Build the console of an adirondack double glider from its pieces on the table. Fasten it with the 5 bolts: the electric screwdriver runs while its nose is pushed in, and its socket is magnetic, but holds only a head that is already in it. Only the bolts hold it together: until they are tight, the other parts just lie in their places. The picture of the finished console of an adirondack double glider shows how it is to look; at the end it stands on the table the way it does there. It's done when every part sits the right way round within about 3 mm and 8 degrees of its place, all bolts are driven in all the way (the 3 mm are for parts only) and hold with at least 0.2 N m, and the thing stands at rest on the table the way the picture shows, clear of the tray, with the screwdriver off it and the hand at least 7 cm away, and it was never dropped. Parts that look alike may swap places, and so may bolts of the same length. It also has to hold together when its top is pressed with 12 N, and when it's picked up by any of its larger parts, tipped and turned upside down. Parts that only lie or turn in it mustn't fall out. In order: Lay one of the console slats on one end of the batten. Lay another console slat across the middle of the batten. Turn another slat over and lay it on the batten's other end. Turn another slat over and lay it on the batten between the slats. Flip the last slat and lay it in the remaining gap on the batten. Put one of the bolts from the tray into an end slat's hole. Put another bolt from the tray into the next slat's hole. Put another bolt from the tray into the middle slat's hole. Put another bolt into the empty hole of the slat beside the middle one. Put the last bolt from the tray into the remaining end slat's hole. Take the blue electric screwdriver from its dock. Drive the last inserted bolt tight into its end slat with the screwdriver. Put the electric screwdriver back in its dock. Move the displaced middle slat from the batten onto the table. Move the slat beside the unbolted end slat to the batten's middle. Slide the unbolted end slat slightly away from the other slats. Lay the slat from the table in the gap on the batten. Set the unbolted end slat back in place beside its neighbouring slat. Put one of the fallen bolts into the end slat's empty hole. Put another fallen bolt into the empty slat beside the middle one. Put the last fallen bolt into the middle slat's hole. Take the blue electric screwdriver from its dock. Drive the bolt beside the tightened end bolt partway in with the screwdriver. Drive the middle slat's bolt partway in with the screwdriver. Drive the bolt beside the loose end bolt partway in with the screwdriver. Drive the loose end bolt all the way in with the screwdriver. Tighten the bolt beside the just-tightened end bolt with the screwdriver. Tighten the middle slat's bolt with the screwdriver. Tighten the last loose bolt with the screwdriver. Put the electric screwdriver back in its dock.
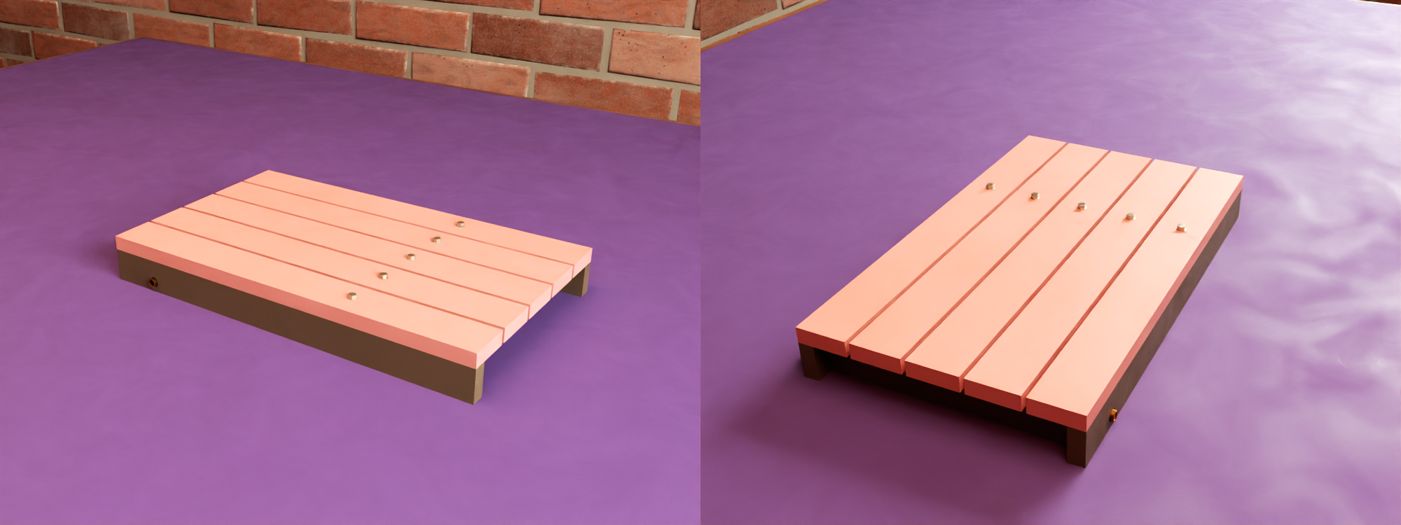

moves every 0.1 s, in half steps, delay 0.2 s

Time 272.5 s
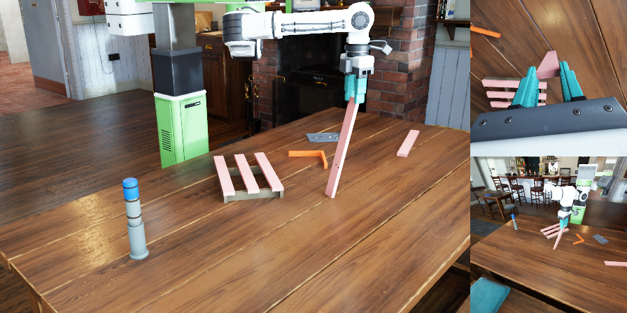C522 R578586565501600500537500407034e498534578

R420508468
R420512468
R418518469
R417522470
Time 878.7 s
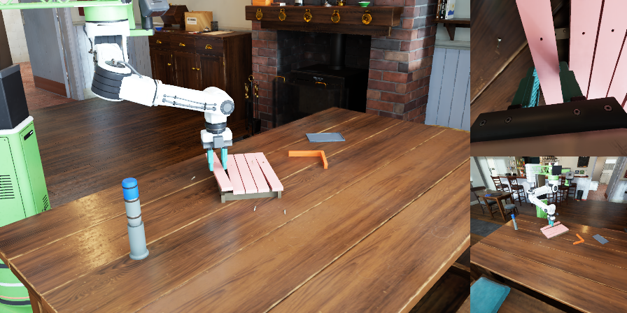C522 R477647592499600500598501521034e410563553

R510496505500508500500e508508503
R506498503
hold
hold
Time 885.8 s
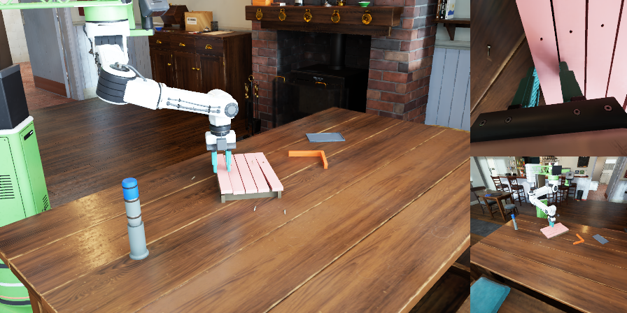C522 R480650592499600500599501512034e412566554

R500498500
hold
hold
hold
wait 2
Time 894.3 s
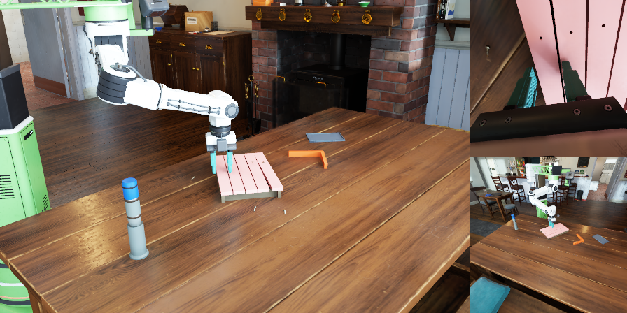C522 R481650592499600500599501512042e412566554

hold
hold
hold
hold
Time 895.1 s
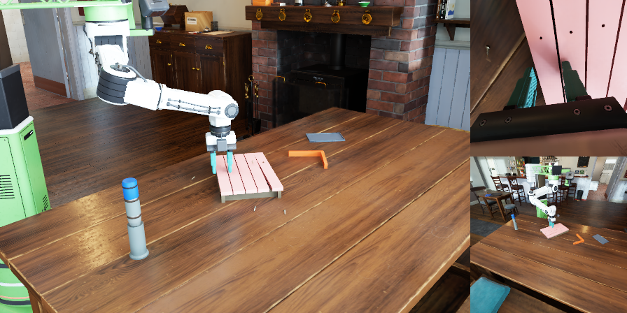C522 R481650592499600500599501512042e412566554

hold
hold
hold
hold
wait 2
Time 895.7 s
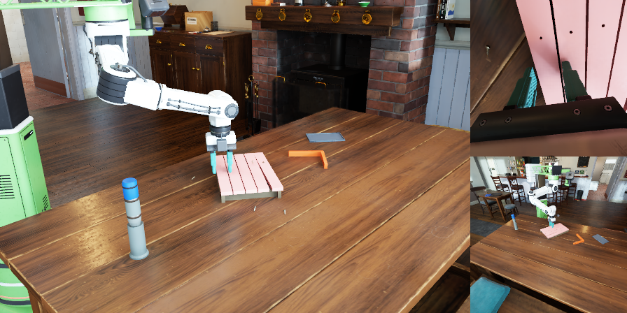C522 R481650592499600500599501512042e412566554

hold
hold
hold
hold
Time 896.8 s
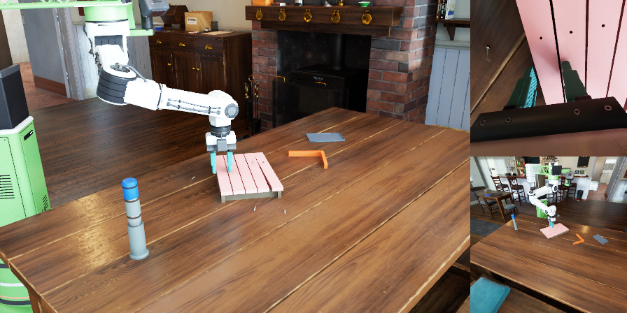C522 R481650592499600500599501512042e412566554

hold
hold
hold
hold
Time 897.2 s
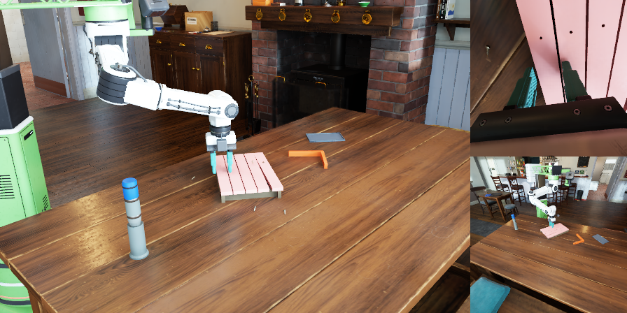C522 R481650592499600500599501512042e412566554

hold
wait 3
R499494501
R499486501
R491476502500506500500
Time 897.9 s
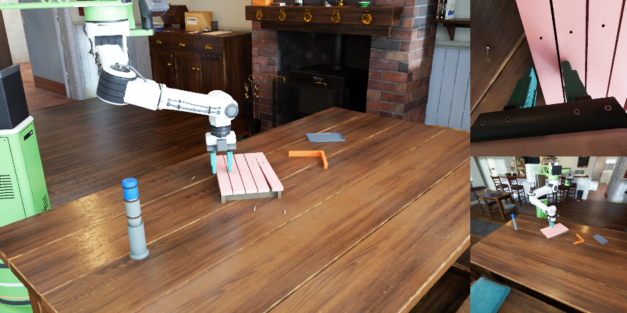C522 R481650592499600500599501512042e412566554

R481468503500512500476
R464466508500522500500
R447468513500534500500
R428480516500544500500
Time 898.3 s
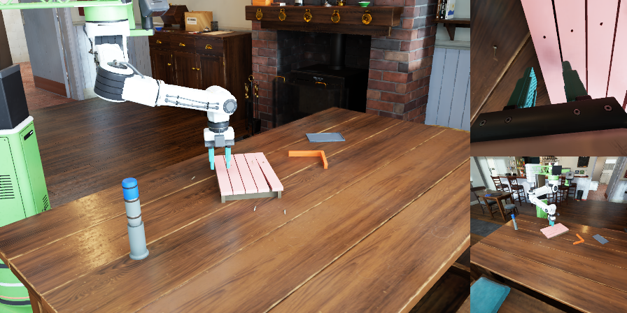C522 R479646593499600501600501508042e410563553

R420494519500550500500
R425514519500546500500
R440530517500536500500e456528499
R458538511501524501500
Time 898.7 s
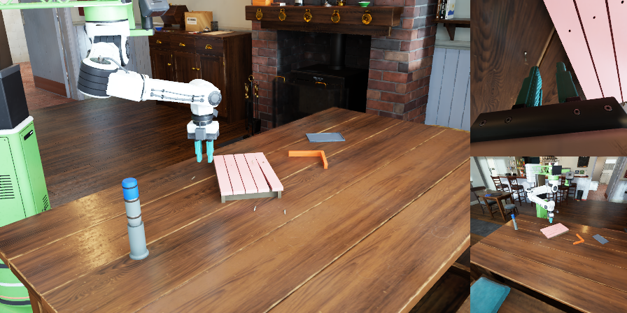C522 R464641596500600500597500477022e399560551

R477538504501514501500
R491532502
R499522501499502501500
R500510500
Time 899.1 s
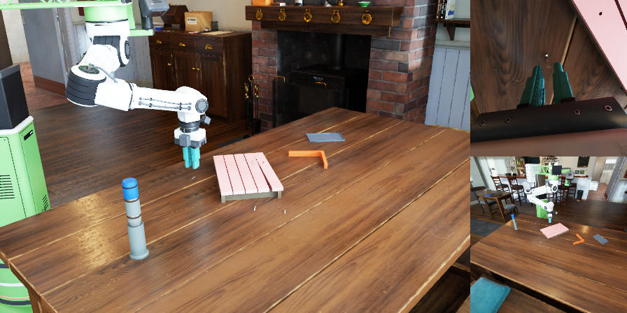C522 R455649598500600501591500459018e392566551

R501502499500500500500
hold
R500500500
hold
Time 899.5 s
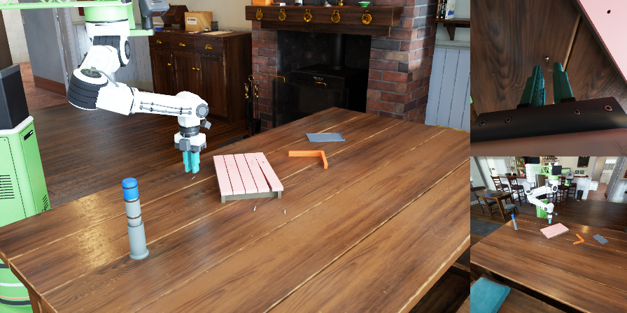C522 R455652598499600500591501458018e393568551

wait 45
R500502500500500500492
R500506503500502500500
R500514506
R500520506500504500500
R501522504
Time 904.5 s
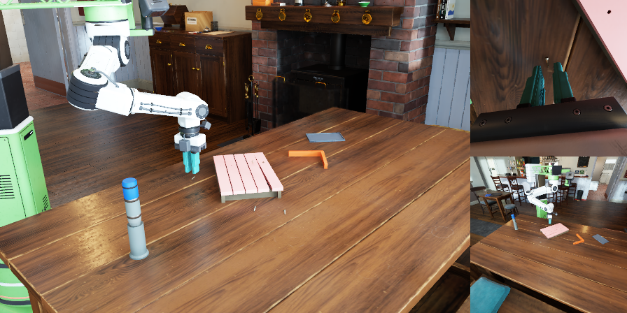C522 R455652599499600500590501457018e393568551

R500522503
R500518503
R500512500
R500506500
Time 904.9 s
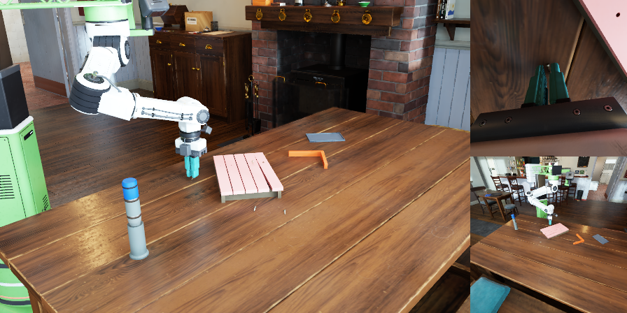C522 R455657599499600500590501456010e394571552

R500502500
hold
R500500500500500500490
hold
hold
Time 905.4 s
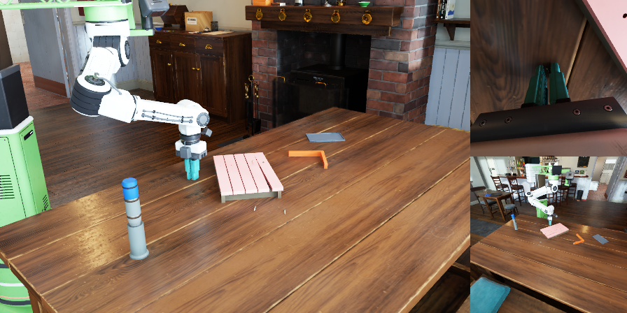C522 R455659600499600500590501456010e394572552

hold
hold
hold
hold
hold
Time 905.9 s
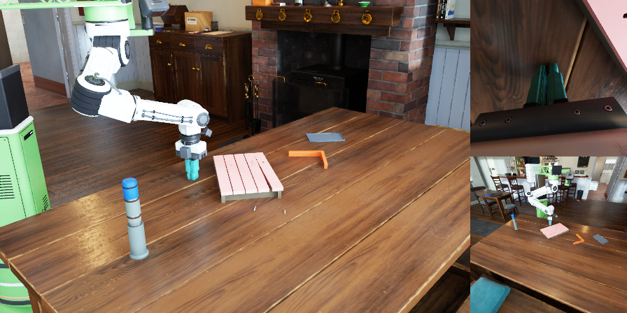C522 R455659599499600500590501456006e394573552

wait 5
R500498500
R500494500
R500488500500504500500
R500484500500512500500
R500486500500524500500
R501490501500540500500e489518502
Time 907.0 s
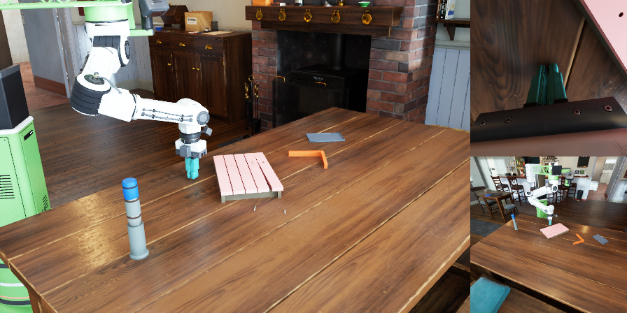C522 R455657599499600500589501454006e394572552

R500496503500554500500
R501498504500560500500
R500498503500562500500
R500500503500562500500
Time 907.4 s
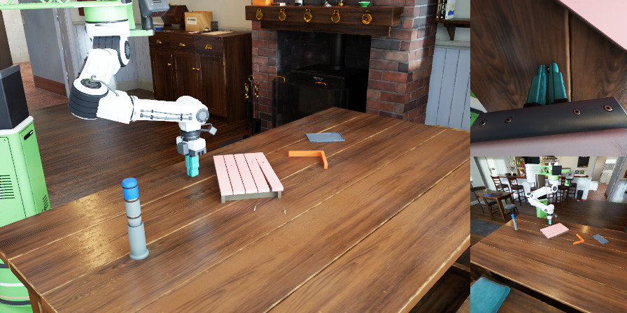C522 R455656600499600501569501428006e392575552

R500500503499564499500e488532508
R500500503499564501500
R500500503500564500500
R501500501500562500500
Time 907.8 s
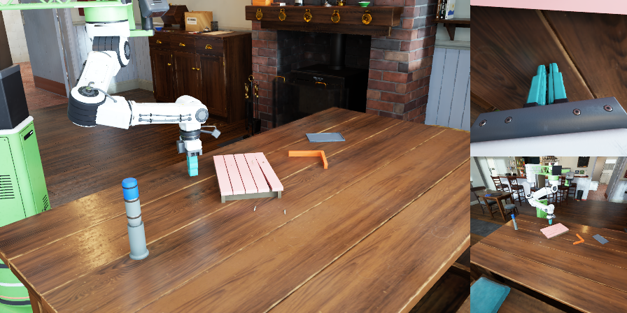C522 R455656601500600500529500404006e389580553

R500500503500562500500e488534514
R503500503500562500500
R503500503500564500500
R500500503500564500500
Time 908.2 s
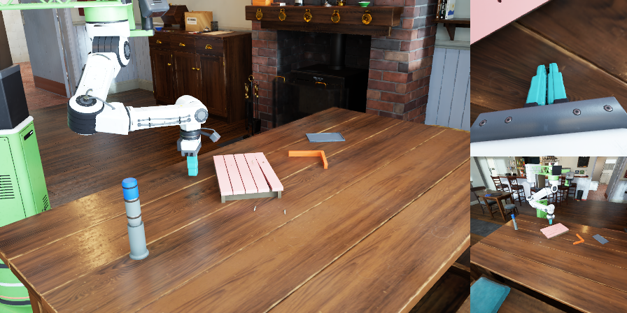C522 R455656601500600501483501402006e387587555

R500498503499562501500
R500500503499562501500e492536518
R501500504500564500500
R500500503499564499500
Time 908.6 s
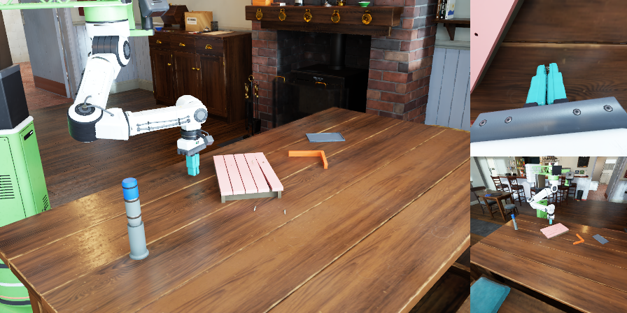C522 R456656602499600500440500420006e385593558

R500500503500562500500
R503498503500562500500
R501500504500560500500
R500502503500552500500e497518511
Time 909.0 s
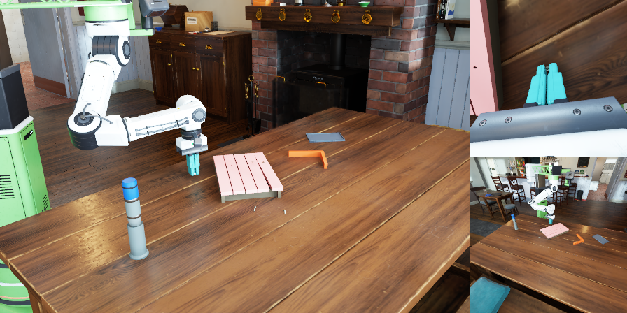C522 R456656602500600501410500456006e383601562

R499506501500538500500e501498499
R500510500500522500500
R500512500
R500510500500502500500
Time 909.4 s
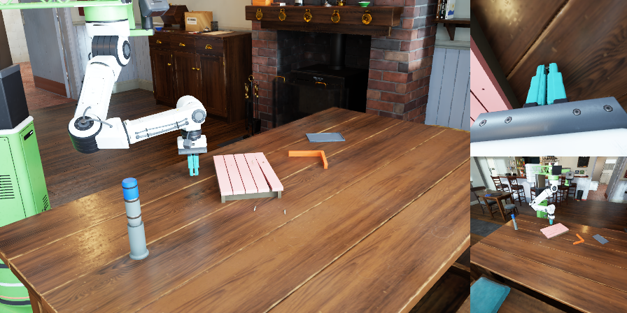C522 R456657603500600500401500489006e383604564

R500508500500500500514
R500504500500500500507
hold
hold
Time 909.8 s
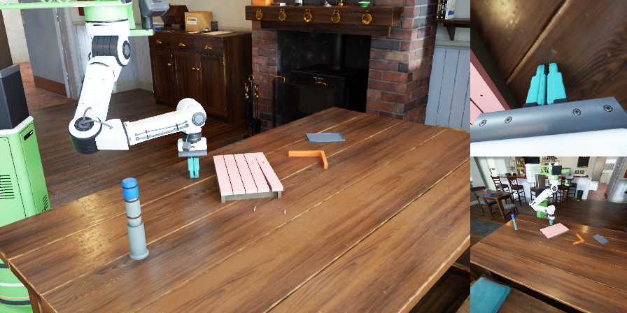C522 R456659603500600500400500491006e382605565

hold
hold
hold
hold
hold
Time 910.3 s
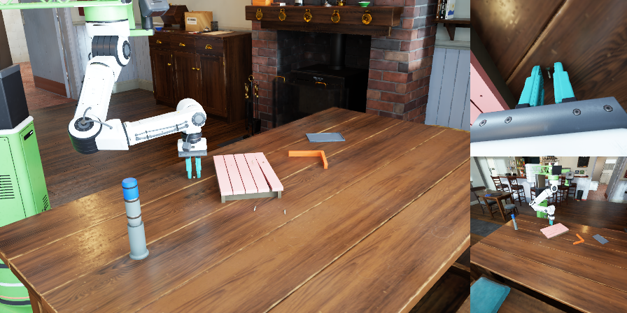C522 R456659603500600500400500491020e382605565

hold
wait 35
R500492500
R501482501
R500466500
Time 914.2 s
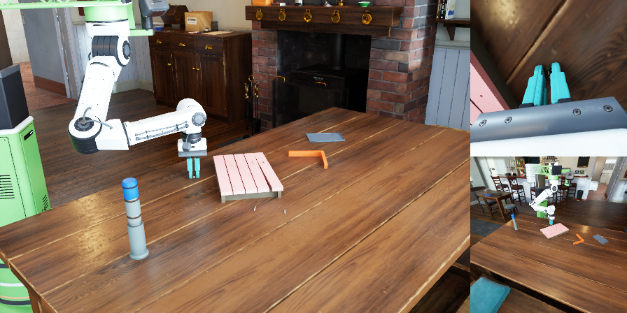C522 R456659603500600500400500491013e382605565

R500454500e514466479
R500446497497494500500e520444468
R502448496494484500505
R500458494493472498500
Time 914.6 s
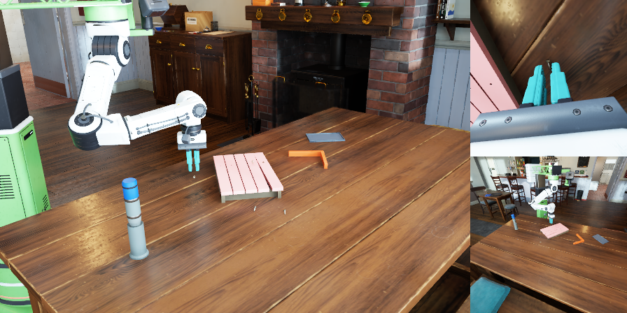C522 R456651603500600500400500490013e384601562

R500472492490462498500
R502484490488452495500
R503494492486446494500
R503498492485442492500
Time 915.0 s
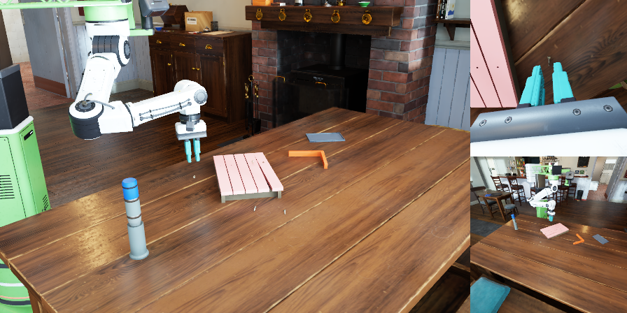C522 R456643601502600494405500468018e388591557

R505498490486440491500
R505496490488442489500
R506496492488442487500
R506496495489442485500
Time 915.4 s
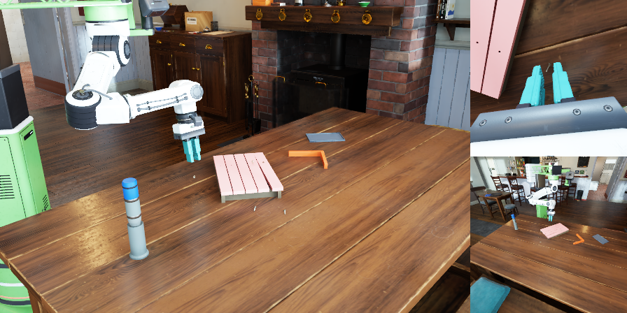C522 R457642599513598487428500431018e387583554

R504496496492442485500
R506496495494442484500
R506496497495442483500
R506496497498442483500
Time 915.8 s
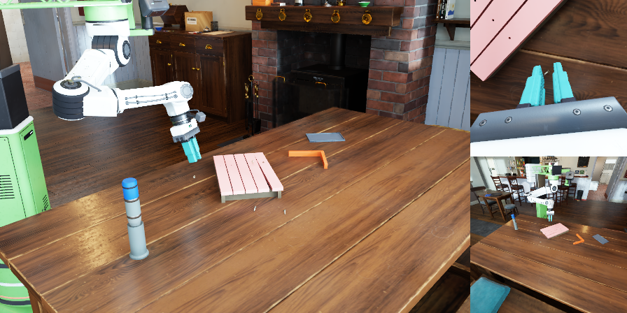C522 R458642598529595489463500407018e380575552

R506498497501440483500
R506498497501440483500
R503498500504442483500
R501498501505446485500
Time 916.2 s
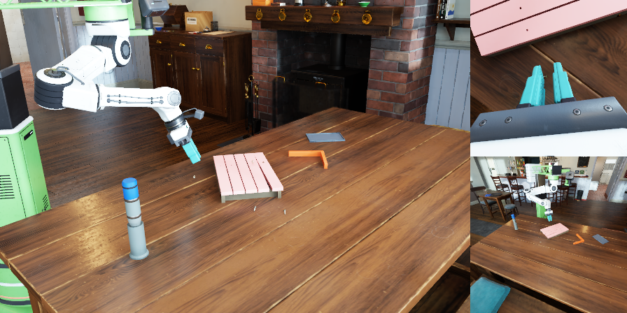C522 R460641597542590504507501400018e369567552

R500498500505450485500e493452498
R500498500506452486500
R501498499506456489500e475522509
R501498499508456488500
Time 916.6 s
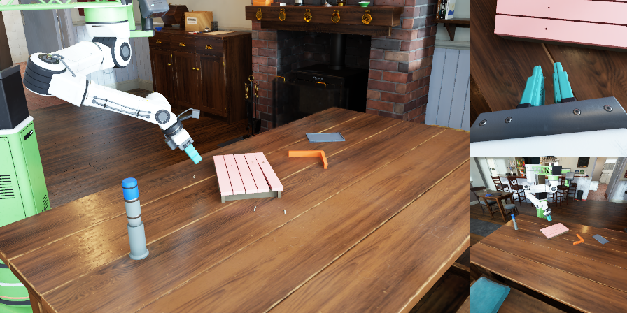C522 R460641598547585524545501411018e365557552

R498500504511450488500
R497500503511444488500
R496496501513442488500
R493498504515440489500
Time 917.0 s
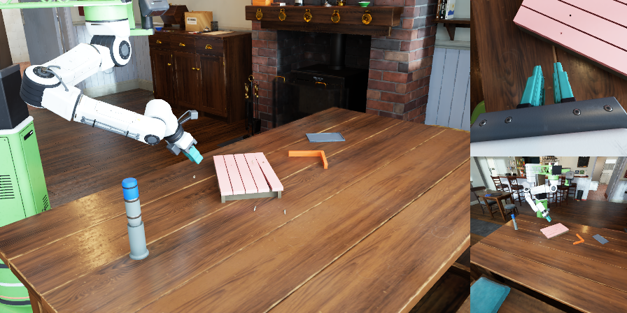C522 R460641598541579545573502431018e359566555

R493498504515440492500
R491498502516442494500
R492502500514444495500
R492506500516448497500
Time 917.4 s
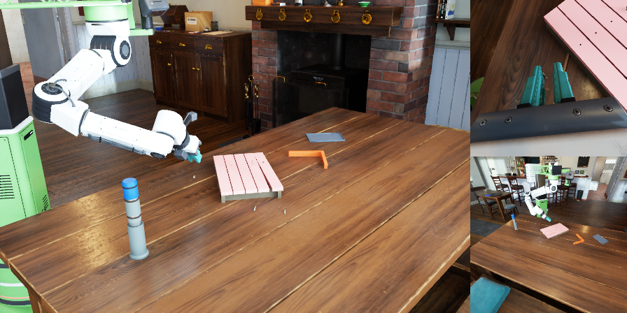C522 R459640598522570568595501469018e364577556

R493518498513458499500
R493532498508468500500
R496540498504480499500
R500544500
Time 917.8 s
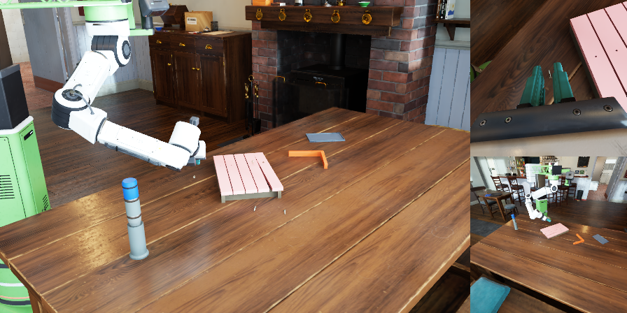C522 R457643598498562578600500503018e377582555

R500538500
R500526500499500501500
R500514500
hold
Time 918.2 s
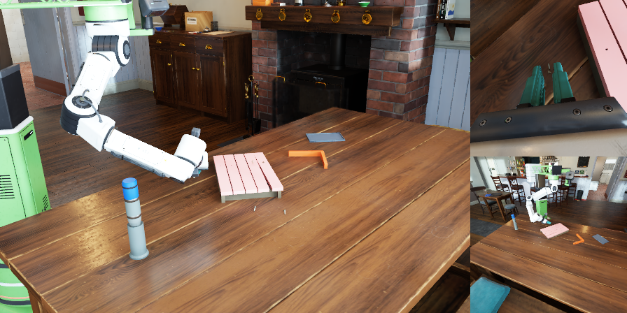C522 R457651597493561579600500509018e382587556

hold
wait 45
R500500500500500500494
R500502503
R500504506
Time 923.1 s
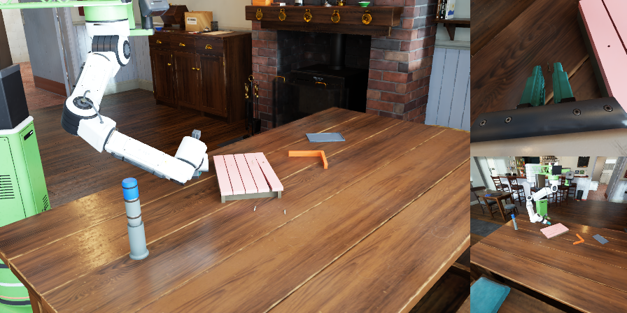C522 R457652597493561579600500509018e383588556

R498506510500498500504
R496508514
R496508514
R496508514
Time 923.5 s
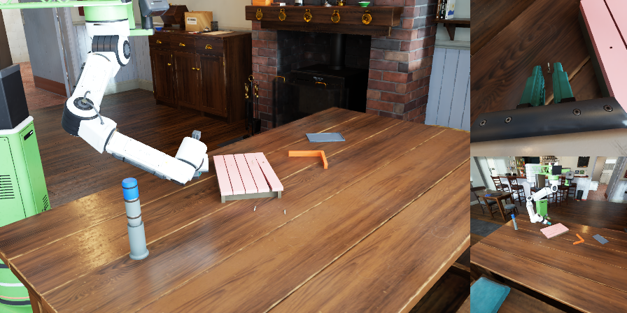C522 R456653599492561579600500510018e383588556

R498510513
R499508511500498500500
R501506507
R501506504
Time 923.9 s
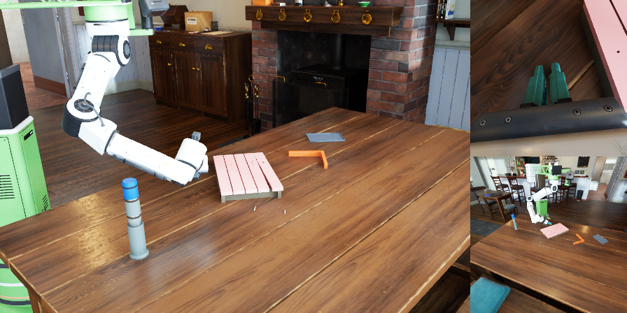C522 R456655602492561579600500510012e383590557

hold
hold
R499500499500500500488
hold
hold
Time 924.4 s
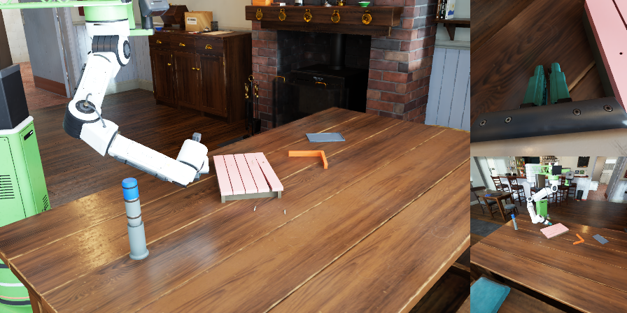C522 R456656603491561579599500511012e384591557

hold
hold
hold
hold
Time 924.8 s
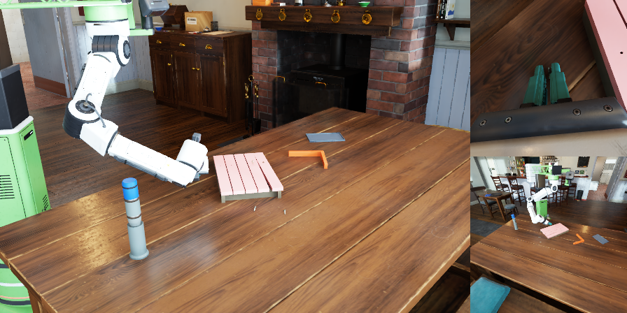C522 R456657603491561579599500511008e384591557

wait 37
R500492500
R500484500
R500470503
R501458504
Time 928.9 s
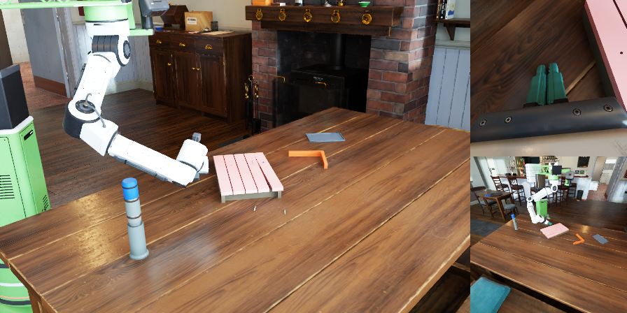C522 R456656603491561579599500511006e383590557

R503448503497502500500
R506444500492502500500
R513452502479502497500
R518466502468504497500
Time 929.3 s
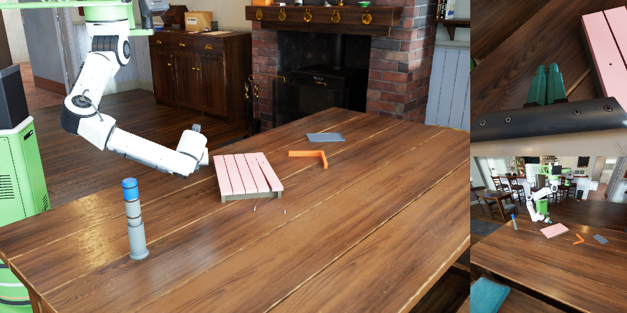C522 R456648603492562578599500510006e382586555

R524480505456504496500
R531492507446506497500
R535498506441508497500
R537500505438508497500
